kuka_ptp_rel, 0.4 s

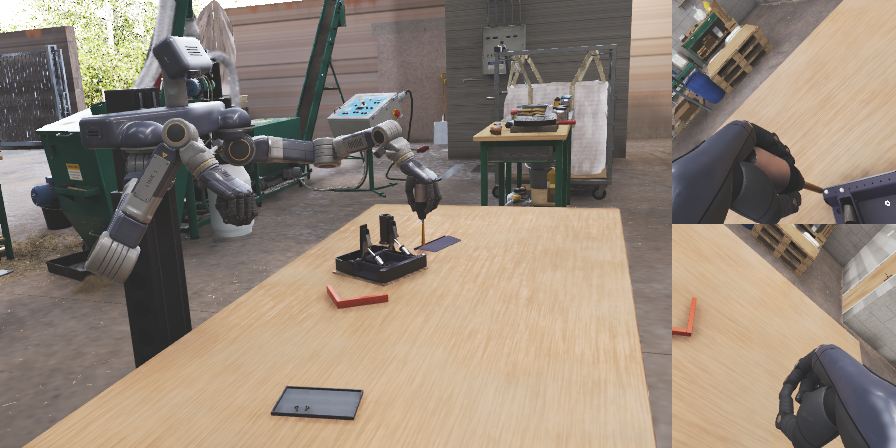R joints 72 64 -40 124 67 -113 24, 383 -320 256, 0 1 -100, 100 0 0, 0, tips 16 44 106, 19 50 107, 6 43 71, -10 41 63, -21 39 58. L joints 40 82 -72 70 66 -69 17, 652 235 184, -2 1 -100, -98 18 2, 27, tips 14 -24 124, 24 -66 126, 6 -67 125, -10 -41 58, -21 -40 52. Torso joints 506. Base. Camera 1099 -1510 580, -37 90 -23, 93 36 -6

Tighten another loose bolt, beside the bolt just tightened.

L: PTP_REL {A1 -0.03, A2 0.60, A3 0.55, A4 0.10, A5 0.33, A6 -0.77, A7 0.00}
L: GRIP(12.6)
L: SET_ring({ring_x 0.2, ring_y -1.9, ring_z -2.0})
L: SET_little({little_x -0.5, little_y -1.3, little_z -1.2})
